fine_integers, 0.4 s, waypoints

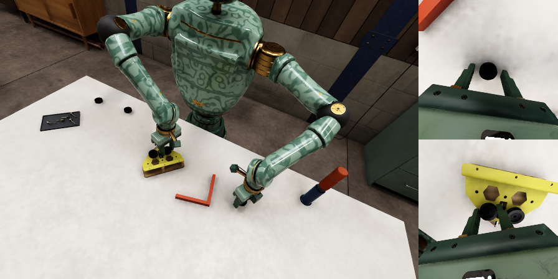R 445 15 42, 0 0 -100, 96 -29 0, 37. L 474 382 14, 0 0 -100, -87 50 0, 58. Base. Camera 852 313 711, -63 -19 -75, -44 89 14
44482,1489,4187,-25239,-18695,1,3692,47431,38178,1354,-15703,27172,42,5803,0,0,0

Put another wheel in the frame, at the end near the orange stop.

44494,1488,4187,-25234,-18705,-10,2507,47455,38158,1316,-15705,27168,37,2503,1,-10,0
